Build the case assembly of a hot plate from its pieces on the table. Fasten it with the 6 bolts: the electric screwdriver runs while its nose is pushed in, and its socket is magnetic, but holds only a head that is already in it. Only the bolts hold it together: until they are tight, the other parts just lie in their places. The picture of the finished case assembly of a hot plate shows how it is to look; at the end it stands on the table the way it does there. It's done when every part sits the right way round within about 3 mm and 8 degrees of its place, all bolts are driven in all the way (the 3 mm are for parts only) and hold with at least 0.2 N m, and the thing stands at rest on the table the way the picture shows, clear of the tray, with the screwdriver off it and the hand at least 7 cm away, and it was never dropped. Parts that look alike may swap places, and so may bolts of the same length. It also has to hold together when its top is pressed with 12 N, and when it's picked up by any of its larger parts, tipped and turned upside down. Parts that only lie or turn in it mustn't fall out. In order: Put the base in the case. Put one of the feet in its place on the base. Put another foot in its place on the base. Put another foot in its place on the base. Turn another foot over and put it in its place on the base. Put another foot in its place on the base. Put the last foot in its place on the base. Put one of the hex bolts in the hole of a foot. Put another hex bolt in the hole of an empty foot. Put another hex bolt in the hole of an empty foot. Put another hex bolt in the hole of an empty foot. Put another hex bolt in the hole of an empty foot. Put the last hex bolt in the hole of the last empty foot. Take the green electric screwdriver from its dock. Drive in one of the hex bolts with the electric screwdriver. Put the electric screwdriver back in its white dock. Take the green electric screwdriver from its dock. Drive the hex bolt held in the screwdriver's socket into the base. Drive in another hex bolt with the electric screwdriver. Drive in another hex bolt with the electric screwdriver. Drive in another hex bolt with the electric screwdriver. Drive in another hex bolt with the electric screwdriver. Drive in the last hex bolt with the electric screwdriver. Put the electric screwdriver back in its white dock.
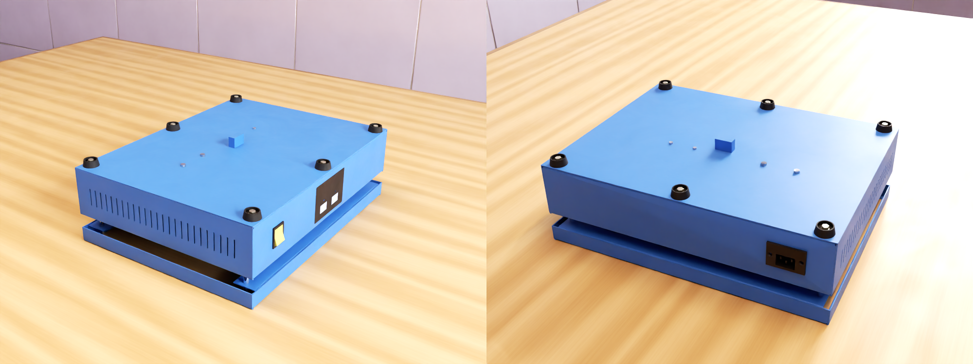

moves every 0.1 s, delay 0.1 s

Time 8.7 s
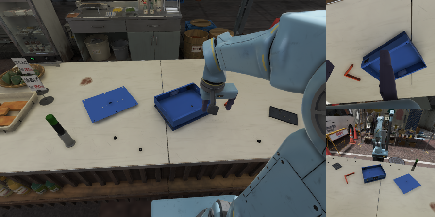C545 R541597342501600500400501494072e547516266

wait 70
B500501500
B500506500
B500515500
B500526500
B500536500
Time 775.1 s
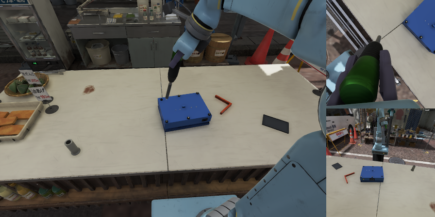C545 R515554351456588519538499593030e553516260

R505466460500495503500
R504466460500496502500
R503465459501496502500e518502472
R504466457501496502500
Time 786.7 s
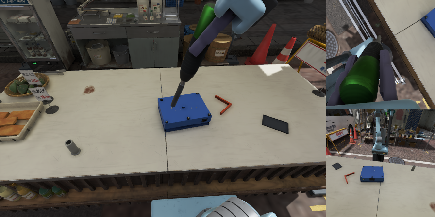C545 R518531321450585517533501594030e563520239

R496531543500509498500
R496531542500509498500
R496532540499509498500
R496533540499509498500
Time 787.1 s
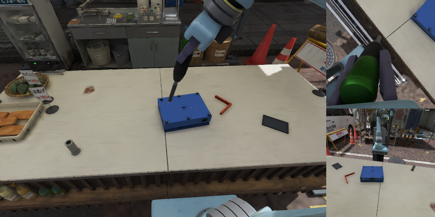C545 R517545339455586522545500589030e556517249

R496533539499510498500
R496532539499510498500
R496531539499509498500
R495533541499509498500
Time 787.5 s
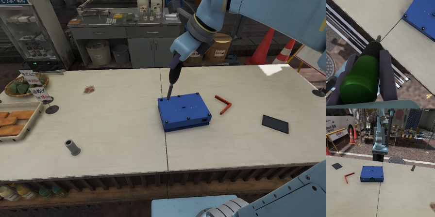C545 R515559356461588527557500582030e550516262

R495533540499509498500
R496532539499509499500
R496531540499509499500
R495531542498509498500
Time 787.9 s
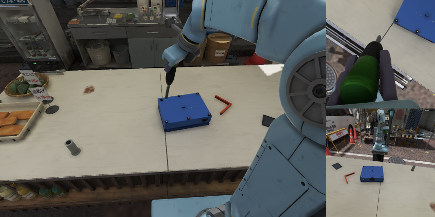C545 R513574373467590530568500573030e545518278

R495531542498509498500
R495531542499510499500
R495532541499510499500e479515541
R495533541499509499500
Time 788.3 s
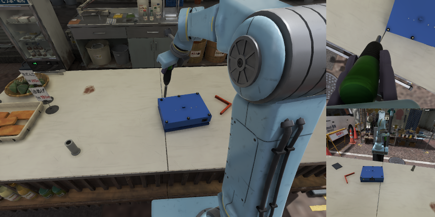C545 R511588391474591532578500563030e537523297

R494534542499509498500
R495533542498509499500
R495532540498509499500
R495532540499509499500
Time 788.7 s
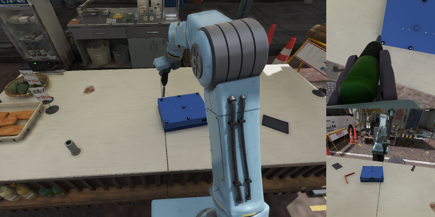C545 R509603409480593532586500552030e529533314

R494532541499509499500
R494532541498509499500
R494531540499509499500
R494530537499509499500
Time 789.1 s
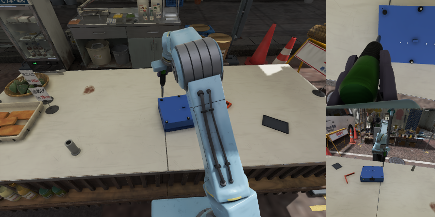C545 R507617427487594532592500539030e522549332

R494529532499507499500
R496526523499505500500
R497521513
R498516506500501500500
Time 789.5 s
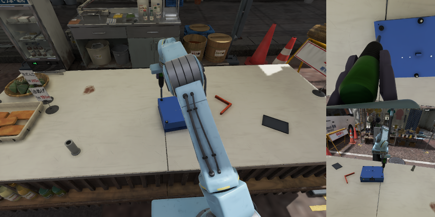C545 R505629437490594531595500532030e519563342

R499509501
R500505500
hold
hold
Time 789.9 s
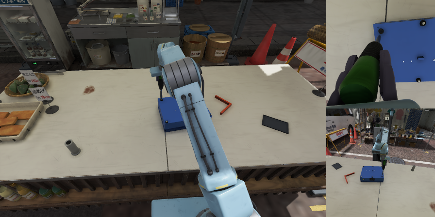C545 R505632438490594532595499531030e518564343

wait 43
R500500500
R500502500
R500505500e502505500
R500507499
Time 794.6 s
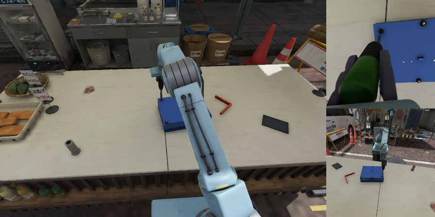C545 R505633438490594532595499531030e518565343

R500507500e501509499
R499506500
R500505500
R500499500
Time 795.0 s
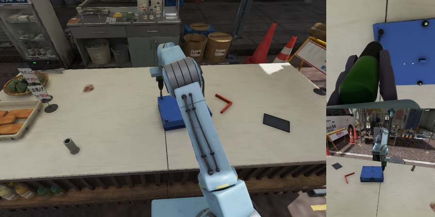C545 R505632438490594532595499532030e518564343

hold
hold
hold
hold
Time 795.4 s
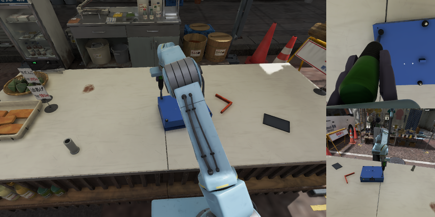C545 R505632438490594532595499531030e518564343

hold
hold
hold
hold
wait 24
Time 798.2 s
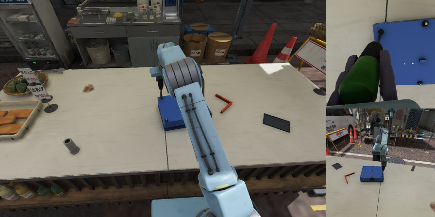C545 R505632438490594532595499531030e518564343

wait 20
R500499500
R500496500
R500494500
R501492501
R501493504
R501496507
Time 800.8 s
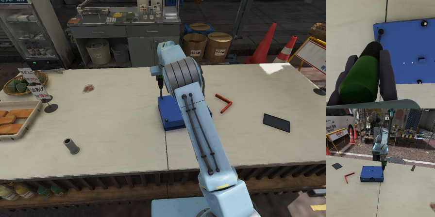C545 R505630438490594532595499531030e519564343

R501500507
R501502506
R501502503
R501502501
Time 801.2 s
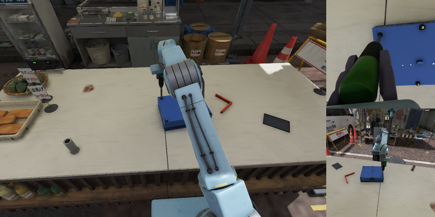C545 R505630441490594531595499531030e519567345

R501501500
hold
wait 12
R499500500
hold
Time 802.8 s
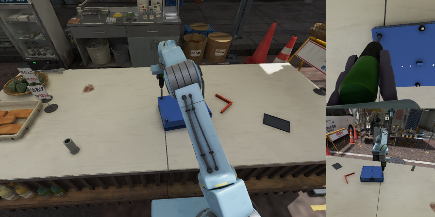C545 R505631441490594532595499531030e519567345

hold
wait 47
R500499499
hold
R500499499
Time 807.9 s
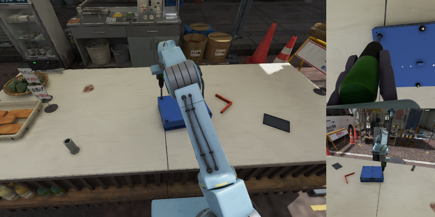C545 R505631441490594532595499531030e519567345

hold
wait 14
R500501500
R500503500
R500503499e501505500
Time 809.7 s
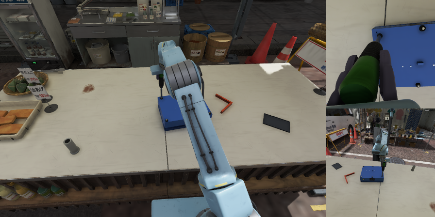C545 R505632441490594532595499531030e519568345

R500501499
R500499500e500498501
hold
hold
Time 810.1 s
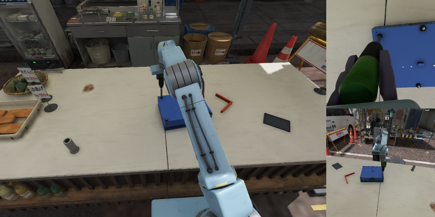C545 R505632441490594532595499531030e519568345

hold
hold
hold
hold
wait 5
